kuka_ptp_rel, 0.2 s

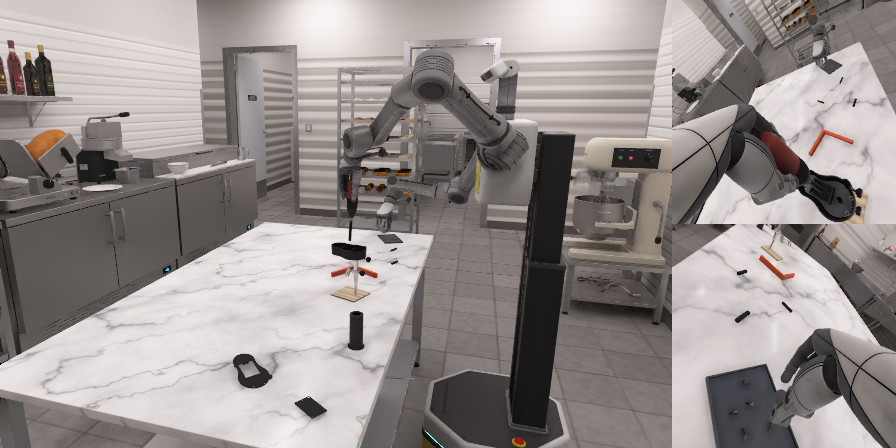R joints 16 44 1 75 78 -85 -74, 555 -507 805, 0 0 -100, 38 93 0, 3, tips 17 37 122, 19 65 124, 7 47 80, -11 43 72. L joints -56 141 51 123 121 -22 -13, 541 218 1120, 0 0 -100, -50 87 0, 28, tips 15 -28 134, 20 -74 135, 6 -72 135, -11 -68 131. Torso joints 802. Base. Camera 140 1751 1424, 28 -93 -24, -96 -29 0

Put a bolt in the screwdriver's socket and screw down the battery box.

R: PTP_REL {A1 -2.82, A2 0.38, A3 2.58, A4 2.54, A5 -0.47, A6 2.09, A7 4.22}
R: GRIP(3.4)
L: PTP_REL {A1 0.08, A2 -0.02, A3 -0.06, A4 0.07, A5 -0.05, A6 0.02, A7 0.07}
L: GRIP(13.4)
